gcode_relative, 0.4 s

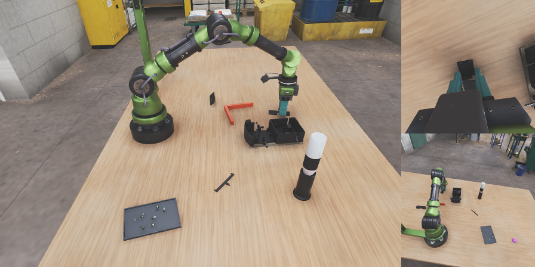R 532 113 18, 0 -1 -100, -18 -98 1, 29. Camera 260 -793 579, -7 80 -60, 100 5 -5

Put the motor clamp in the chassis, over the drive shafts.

G91 G1 X-0.1 Y-0.2 Z1.5 A0.0 B0.0 C0.0 S0.0
